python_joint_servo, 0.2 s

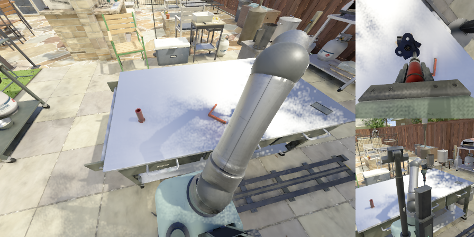R joints 39 29 -14 78 8 74 -97, 422 -428 225, 1 1 -100, -69 73 0, 34. Torso joints 408. Base. Head -13 52. Camera 5 133 653, 60 -14 -78, -23 -97 0
arm.servo_j([0.688, 0.511, -0.244, 1.353, 0.132, 1.290, -1.697])
arm.gripper.move(0.034)
torso.move(0.408)
base.move(0.000, 0.000, 0.000)
head.move(-0.234, 0.902)

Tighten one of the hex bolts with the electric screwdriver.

arm.servo_j([0.689, 0.517, -0.243, 1.358, 0.134, 1.283, -1.697])
arm.gripper.move(0.024)
